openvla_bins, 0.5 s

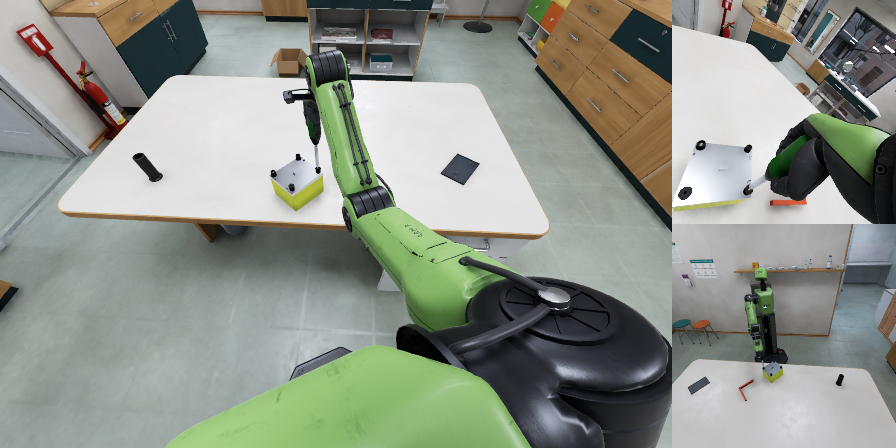R -60 -265 690, 1 56 83, -28 -80 54, 28, tips 15 24 124, 24 67 125, 5 67 125, -10 43 56. Base. Head -22 56. Camera 1435, 0 -56 -83

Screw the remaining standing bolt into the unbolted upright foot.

128 130 128 128 128 128 34 128 128 128 127 127 127 128 128 128 128 128 128 128 128 128 128 128
